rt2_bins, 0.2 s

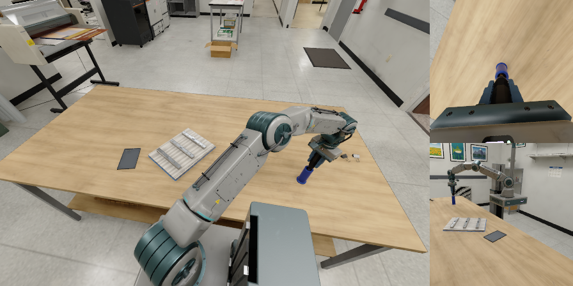R -421 -471 157, 3 1 -100, 63 -78 0, 29. Base. Head -80 47. Camera -63 71 785, 12 -67 -73, -98 -17 0

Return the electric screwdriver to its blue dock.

0 128 128 127 128 128 128 255 128 128 128 128 128
